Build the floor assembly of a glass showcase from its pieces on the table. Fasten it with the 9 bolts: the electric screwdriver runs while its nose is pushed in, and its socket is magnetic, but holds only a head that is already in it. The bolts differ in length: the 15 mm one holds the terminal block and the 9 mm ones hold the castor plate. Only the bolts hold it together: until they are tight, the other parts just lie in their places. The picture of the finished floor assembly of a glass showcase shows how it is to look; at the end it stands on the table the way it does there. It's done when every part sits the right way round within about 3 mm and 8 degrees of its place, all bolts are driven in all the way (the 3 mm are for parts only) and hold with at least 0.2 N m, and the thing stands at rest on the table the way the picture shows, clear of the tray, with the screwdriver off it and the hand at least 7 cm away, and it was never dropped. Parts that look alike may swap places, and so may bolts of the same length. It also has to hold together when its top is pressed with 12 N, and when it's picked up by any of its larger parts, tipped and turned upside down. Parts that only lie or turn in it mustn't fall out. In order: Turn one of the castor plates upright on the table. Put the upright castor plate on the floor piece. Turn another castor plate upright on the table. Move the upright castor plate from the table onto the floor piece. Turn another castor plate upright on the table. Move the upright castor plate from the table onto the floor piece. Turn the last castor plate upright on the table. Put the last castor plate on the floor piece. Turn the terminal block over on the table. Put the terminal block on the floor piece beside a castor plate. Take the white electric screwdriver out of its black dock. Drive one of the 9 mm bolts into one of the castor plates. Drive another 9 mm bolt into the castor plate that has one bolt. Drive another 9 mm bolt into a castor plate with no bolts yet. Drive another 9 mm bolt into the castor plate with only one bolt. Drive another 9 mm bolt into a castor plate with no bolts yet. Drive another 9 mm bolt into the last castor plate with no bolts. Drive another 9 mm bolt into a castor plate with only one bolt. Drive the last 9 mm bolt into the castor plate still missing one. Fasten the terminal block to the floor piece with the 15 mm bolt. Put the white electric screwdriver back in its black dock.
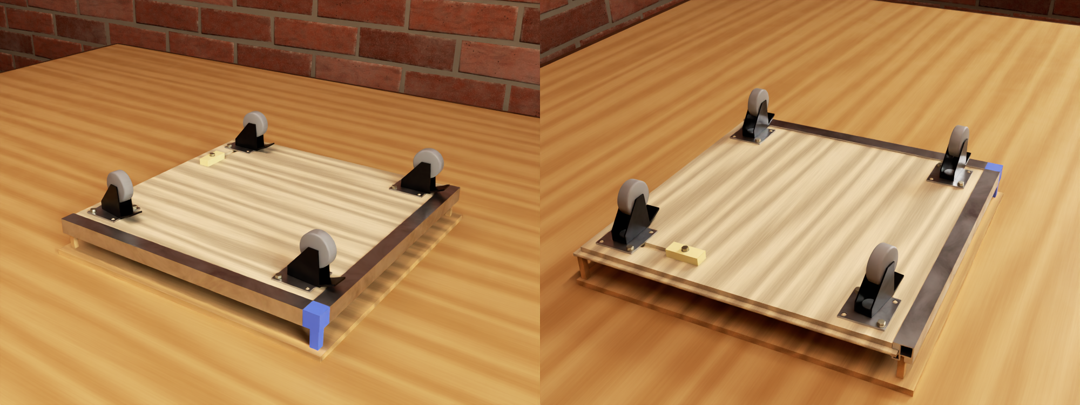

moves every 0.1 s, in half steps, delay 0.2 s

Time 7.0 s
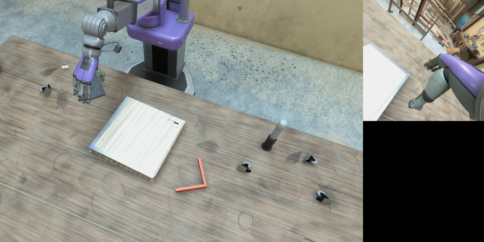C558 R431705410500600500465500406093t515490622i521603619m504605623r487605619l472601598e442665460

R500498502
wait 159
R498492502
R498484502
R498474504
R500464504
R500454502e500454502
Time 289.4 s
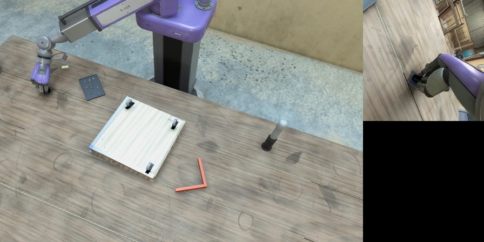C558 R348771461467594497507499400010t515533622i524559622m507559623r492529570l484530560e381714498

R504462498r500499496l500500498
R513454491500496502500r500500496l500501498
R526450480500492502500
R543454464500488502500r500500497
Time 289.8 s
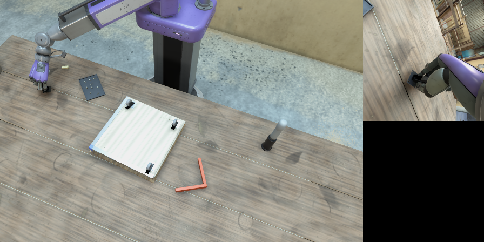C558 R349764460466594497508499400010t515533622i524559622m507559623r492528566l483530557e382708497

R559460447500482502500r500501497
R569466440500478502500
R578470436498478502500
R578474436498478502500
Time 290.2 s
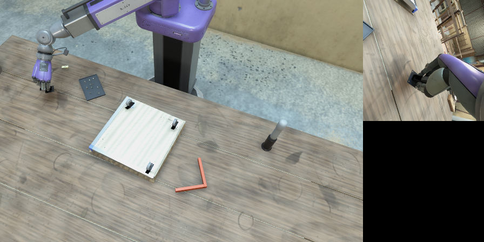C558 R360755450465593493520500402010t515533622i524559622m507559623r492529564l483531556e391701490

R576476434498476502500
R572478436500476500500
R572480436500474500500
R572484436498474500500
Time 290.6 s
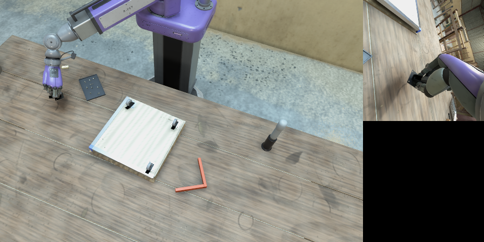C558 R377750435465593487536500407010t515533622i524559622m507559623r492529564l483531556e401696480

R574486436498476500500i498492498
R574492436498476498500
R574498436500474498500
R572502438500474498500i499491497
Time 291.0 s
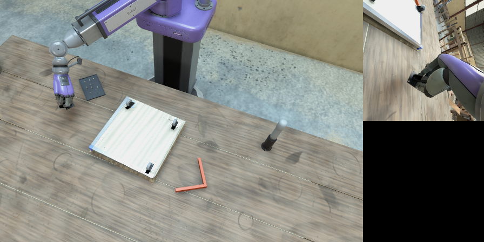C558 R392748421468593480553500415010t515534622i523559622m507559623r492529564l483531556e410694469

R572502438500474498500
R570506438498474498500
R568510437498474498500
R568512435500474498500i498492498
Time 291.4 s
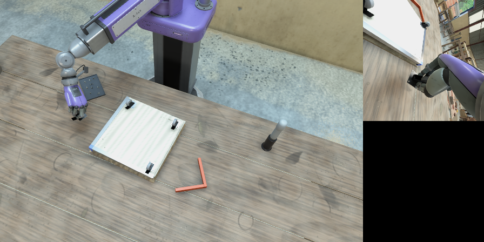C558 R408749407473593475568500427010t515534622i524559622m507559623r492529564l483531556e417695456

R570512434502476498500
R568514435502476496500
R563518439500476496500
R548518450500482496500
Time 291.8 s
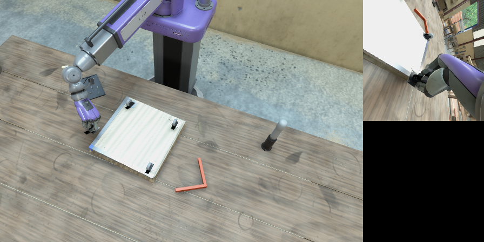C558 R423752393479594472581501441010t515534622i523559622m507559623r492529564l483531556e424697440

R533514465500488498500
R518508481500494498500
hold
R500498500
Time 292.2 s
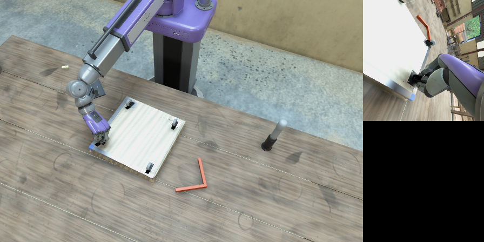C558 R431755384483594471586500449010t515534622i523559622m507559623r492529564l483531556e427701431

hold
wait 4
Rt501517493
hold
hold
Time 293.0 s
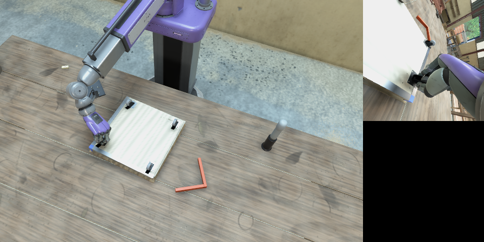C558 R431755384483594471586499449010t515533622i523559622m507559623r492529564l483531556e427701431

hold
Rm499491496
hold
Rt502518493
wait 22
R500502502
R498510502500500498500
R496516502500502498500
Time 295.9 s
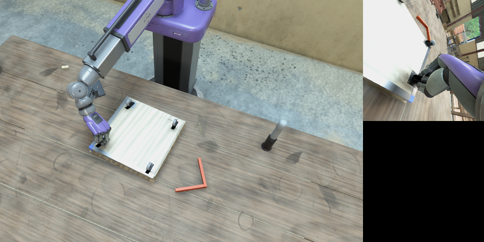C558 R431755384483594471586499449010t515533622i523558622m506559623r492529564l483531556e427701431

R496520500500502498500
R498518500500502498500
R498510502
R498504504
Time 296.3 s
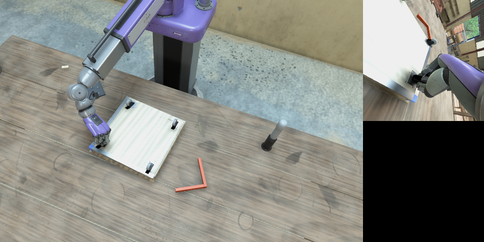C558 R431759384485595471586498448010t515533622i523558622m506559623r492529564l483531556e426705430

R500502502
R500502502
R500502500500498500500
R500502502
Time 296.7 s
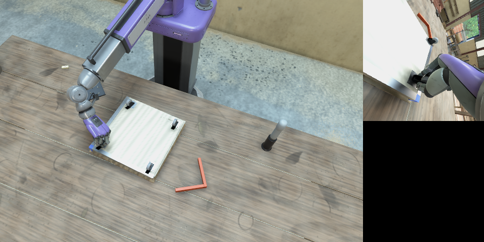C558 R431761384485595471585498448010t515533622i523558622m506559623r492529564l483531556e425706431

Rt502517494
R500502504500502500500
R500500504500504500500
hold
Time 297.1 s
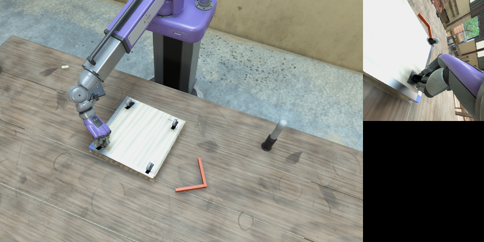C558 R431761384485595471586498448010t515533622i523558622m506559623r492529564l483531556e425706431

R498498502t502515494i499492498m499492497
R498498502500498500500t502515494
hold
hold
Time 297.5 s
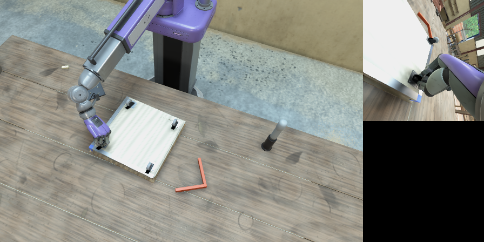C558 R431761384484595472585498447004t515537621i523556621m506557622r492529563l483531557e425706431

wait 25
Ri498492497m500492496
hold
hold
hold
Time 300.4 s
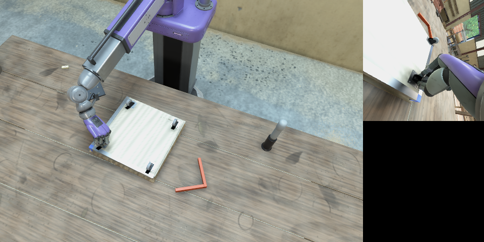C558 R431761384485595472585498448004t515537621i523556621m506556622r492529563l483531557e425706431

hold
hold
Ri499492498
hold
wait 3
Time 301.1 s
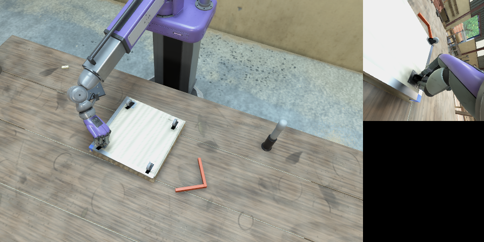C558 R431761384485595472585498448004t515537621i523556621m506556622r492529563l483531557e425706431

R500500500t501513495i499493498m500494497
Rt501505498i500497499m500497499
Rt500499500i500501500m500501500
hold
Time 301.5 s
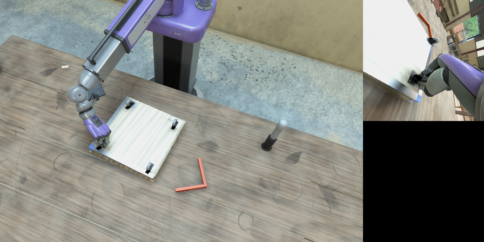C558 R431761384485595472585498448004t515537621i523556621m506557622r492529563l483531557e425706431

Ri500501500m500501500
Rt500499500i500501500m500501500
Rt500498500i500502501m500502500
R500498502t500493500i500508501m500506500r500500503l500500502
Rt500490500i500512501m500510500l500500506
Rt500489501i500514501m500512501r499501509l499500509
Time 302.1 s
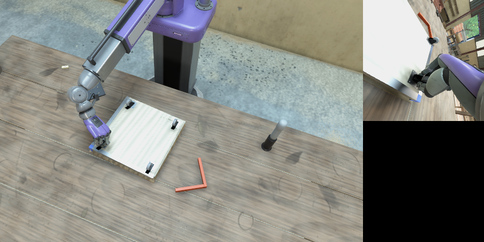C558 R431762384485595472585498448013t515533621i523560622m506561622r492529563l483531557e425706431

Rt500489501i501513500m500512501r499501509l499501509
Rt500493500i501507499r499501506l499501505
Rm500504500r500502504l500501502
Rr500501504l500501503
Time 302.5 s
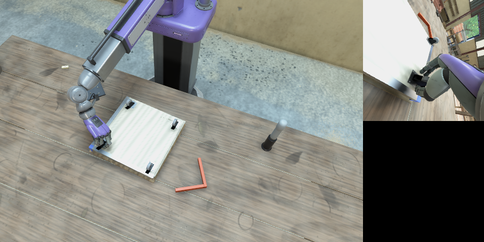C558 R431762384485595472585498448040t515520622i524576623m506575623r491530573l482532567e425706431

Rr500501504
Rl500500503
hold
hold
hold
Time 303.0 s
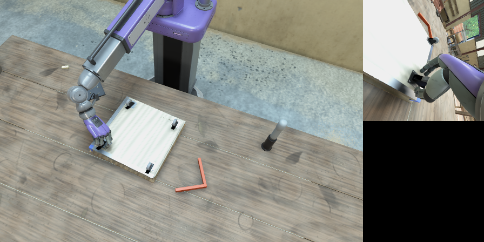C558 R431761384485595472585498448042t515519621i524576623m506576623r491531578l482532571e425706431

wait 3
R500496502
R502494502
R502486504
R501476506
R503466508
R503456506
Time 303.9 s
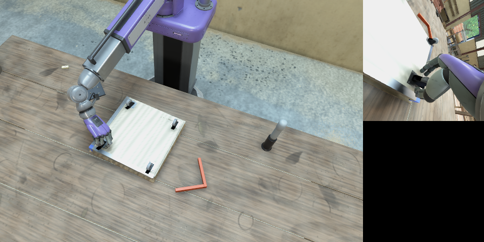C558 R431760385485595472585498448042t515519621i524576623m506576623r491531578l482532571e426704431

R500452502
R489452491
R481458482
R481470482
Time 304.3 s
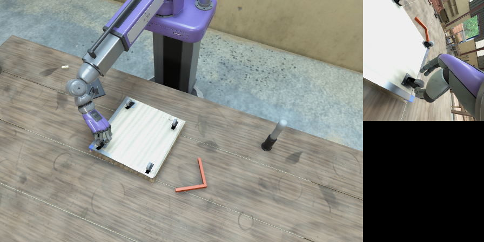C558 R431750385485595472585498448042t515519621i524576623m506576623r491531578l482532571e426696431

R485480489
R492490495
hold
hold
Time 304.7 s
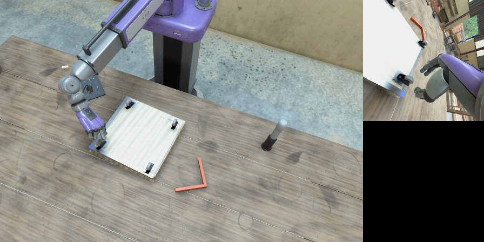C558 R428745382485595472585498448042t515519621i524576623m506576623r491531578l482532571e423692428

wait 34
Rt500500501
Rt500494502i498507501m499493497
Rt500484502i495517499m498482492
Rt500477500i495523496m499468477
Rt501480499i495519495m501470470
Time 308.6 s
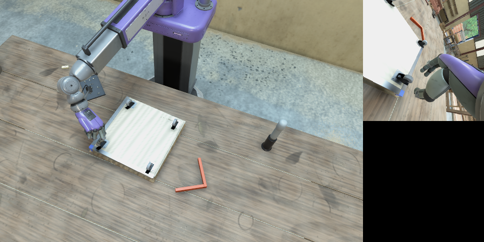C558 R428745382485595472585498448049t514512623i522584623m505568620r491531578l482532571e423692429

Rt501486498i496511496m501480474
Rm501493487
Rm500497494
hold
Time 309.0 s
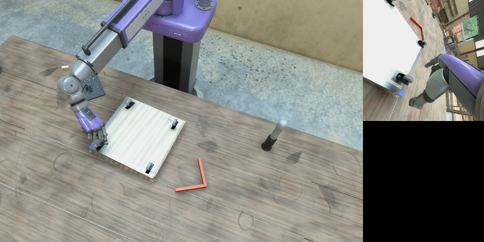C558 R428745382485595472585498448064t515491622i516603618m506537589r491531578l482532571e423692429

hold
R498498506t500503500i499489501
R491498517500502500500t500507500i499481494
R481496533500506498500t500510500i500480489
R467492553502510498500t500510500i502485487
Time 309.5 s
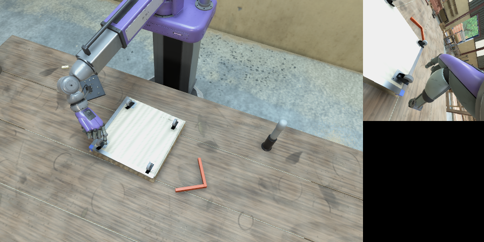C558 R427745383485595472585498447056t515494622i515593618m506536587r491531578l482532571e422692430

R456492571504512498500t500510496i502489492
R447498582504514498500t499511489i501489497
R445502586504514498500t500510487i501490499
R447504586506516497500t501510488i501494499
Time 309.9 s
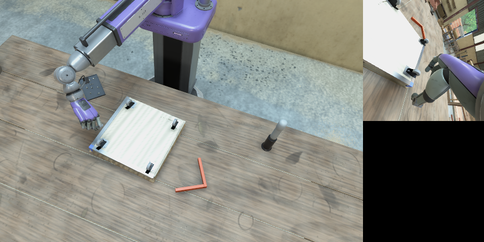C558 R418744397484595475580498440033t516508618i517575606m506536587r491532578l482532571e417691443

R449506584506516497500t501510492i500495499
R449504582506516497500t501510495
R449504580506516497500t501510498i500498500
R449506580506518497500t500502500i500498500
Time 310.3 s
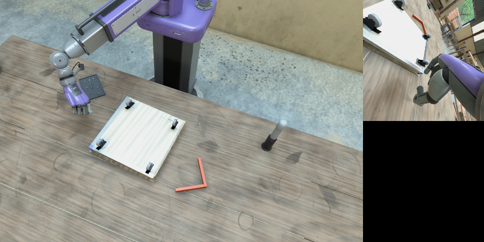C558 R407745415484597480573498431016t516521605i518567605m506536587r491532578l482532571e410691459

R449508584506518497500t500504499i501493497m501500498r500499498l500500498
R449510584506518497500t501509497i502488494m501498496r500499496l501499496
R447514582506518497500t502515494i503486492m500498496r500499496
R449516580506518495500t501501501i499506503m500501502r500501502l500500502
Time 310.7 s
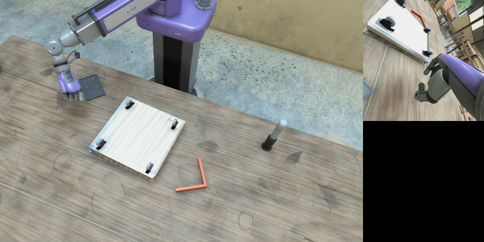C558 R396747433485598485563498422005t517528604i519560602m507535585r491531576l482532569e403692474

R451516580504518494500t500496502m500501503r500501503l500501502
R449516580504518496500l500501502
R447518582506518495500m500501501l500501501
R449516584506518495500
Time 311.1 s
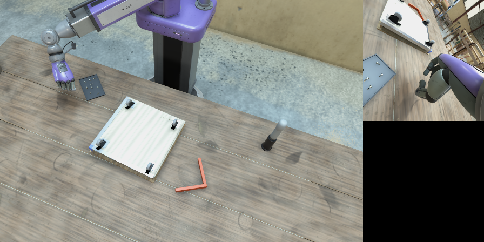C558 R385751450487599490552498414005t518530604i518565605m507535586r491531578l482532570e396695488

R449516584504518494500
R447516582504518494500
R447516580504518494500
R447518578504516494500
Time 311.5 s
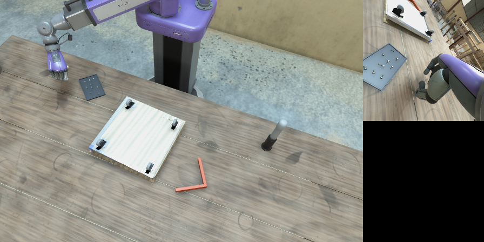C558 R374754468491599494540498408007t518529604i518566605m507536586r491532578l482533570e387698503

R447522578504516494500
R449524578504516494500
R449526578502516494500
R451528576502516494500
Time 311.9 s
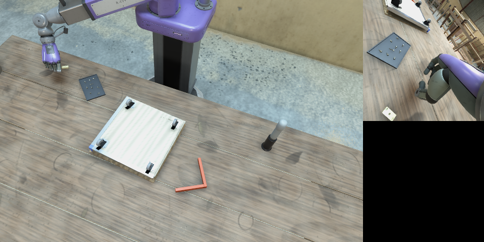C558 R363759486495600497528499404007t518529604i518566605m507536586r491532578l482533570e378702517

R456530569502514494500
R468522551502510496500
R479514532502506498500
hold
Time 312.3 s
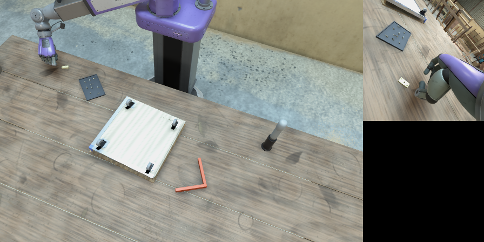C558 R353765500500600498518498402007t518529604i518566605m507536586r491532578l482533570e369708529

R500500504
R500498500502500500500
hold
hold
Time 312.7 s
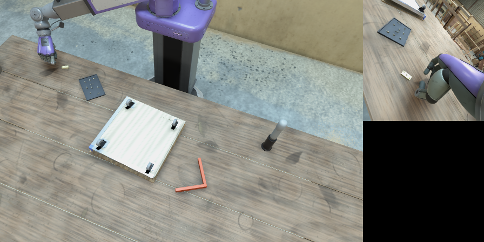C558 R352766502500600499517499401007t518529604i518566605m507536586r491532578l482533570e368708531

hold
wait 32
R505498492
R508498481500500498500
R513500461500500496500
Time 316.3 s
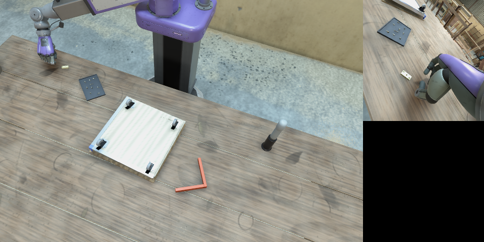C558 R352766501500600499517499401007t518529604i518566605m507536586r491532578l482533570e368708530

R520502435499502492500
R523502416499502490500
R524504410501500490500
R526504408501500490500
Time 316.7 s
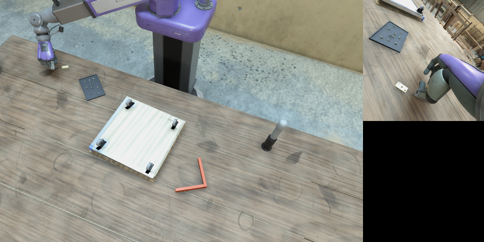C558 R356766489505600499516498401007t518529604i518566605m507536586r491532578l482533570e369709519

R526502406501500490500
R526504404501500490500
R524506408499502492500
R526508410499502492500
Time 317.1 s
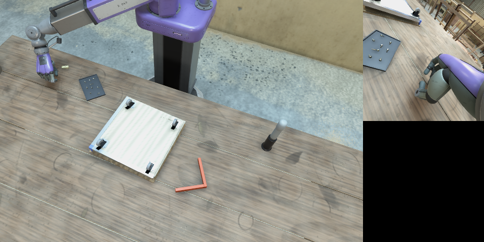C558 R362767469513599501516499401007t518529604i518566605m507536586r491532578l482533570e370710502

R528504410501502490500
R530500410501502490500
R530498410501502490500
R530498410501502492500
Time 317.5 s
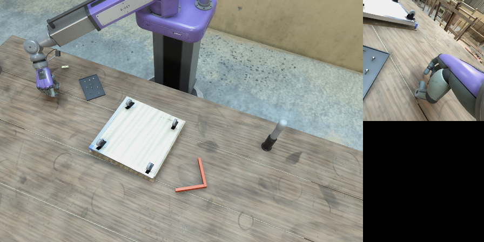C558 R368768449520598502515499401007t518529604i518566605m507536586r491532578l482533570e372712484

R530498406501502492500
R530500406501502490500
R530502412501502490500
R526502426499502492500
